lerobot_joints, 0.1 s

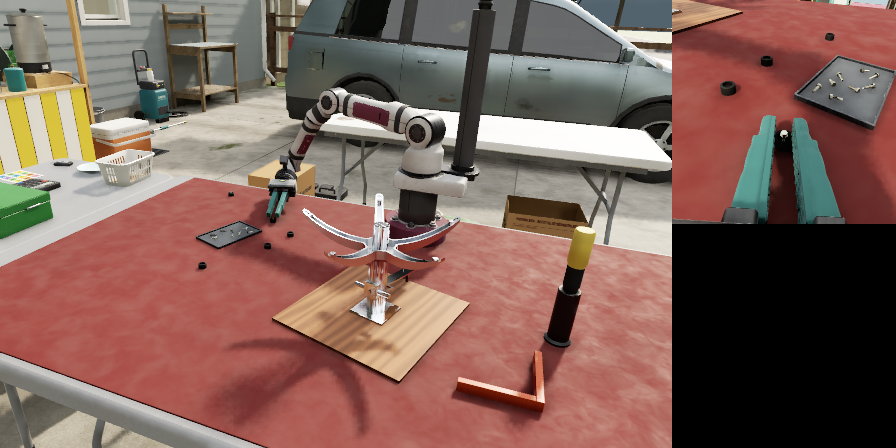R joints 108 77 71 20 108 -5, 82 -397 26, 92 22 -32, 21 -98 -4, 14. Camera 1217 218 557, -86 -32 -40, -36 93 3
{"j1.pos": 107.6, "j2.pos": 77.4, "j3.pos": 71.0, "j4.pos": 19.8, "j5.pos": 108.0, "j6.pos": -5.3, "grip.pos": 17}

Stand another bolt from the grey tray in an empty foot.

{"j1.pos": 107.6, "j2.pos": 75.8, "j3.pos": 72.2, "j4.pos": 19.7, "j5.pos": 108.3, "j6.pos": -5.1, "grip.pos": 17}
